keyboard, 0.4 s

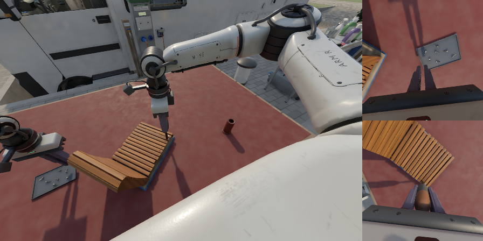R -69 402 313, 0 100 0, -12 0 99, 33. L -472 501 197, -1 100 5, -95 0 -33, 11. Base. Head -25 50. Camera 548, 0 77 64, 100 0 0

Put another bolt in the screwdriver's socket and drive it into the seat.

R> x33
